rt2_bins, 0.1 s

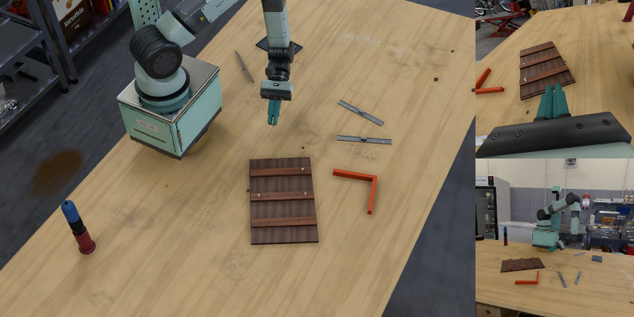R 285 116 102, 30 -82 -49, -94 -34 0, 5. Camera 917 -1001 1465, -37 53 -77, 86 51 -6

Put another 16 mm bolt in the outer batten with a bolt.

0 132 110 126 116 126 108 248
